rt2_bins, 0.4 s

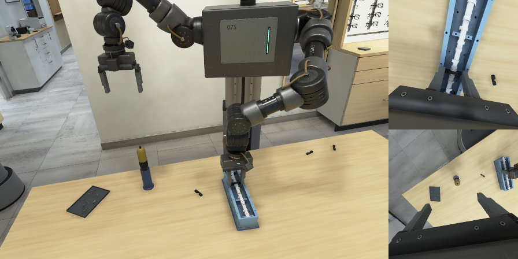R 388 -437 441, 0 0 -100, 1 100 0, 110. L 425 -46 66, 0 0 -100, 23 -97 0, 39. Base. Camera 1174 -75 744, -85 -13 -51, -12 99 -7

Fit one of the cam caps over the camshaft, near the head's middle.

0 128 128 128 128 128 128 0 128 128 128 128 128 128 129 128 128 128
